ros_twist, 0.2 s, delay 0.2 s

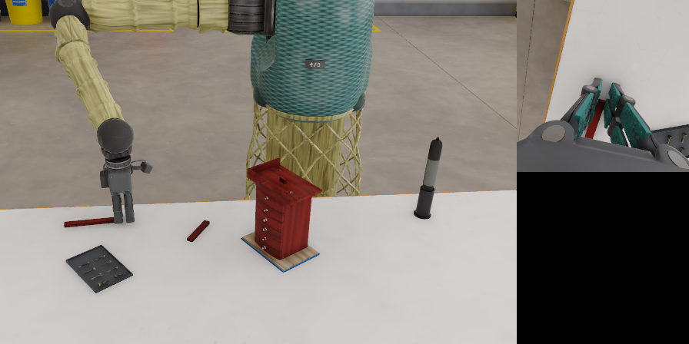R 594 -499 21, 0 0 -100, 96 28 0, 15. Base. Camera 1823 -93 854, -87 -4 -49, -6 100 3

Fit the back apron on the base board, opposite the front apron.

twist: {linear: {x: -0.003, y: -0.002, z: 0.169}, angular: {x: -0.06, y: 0.17, z: -0.13}}
gripper: {position: 0.000}
cmd_vel: {linear: {x: 0.000, y: 0.000}, angular: {z: 0.00}}
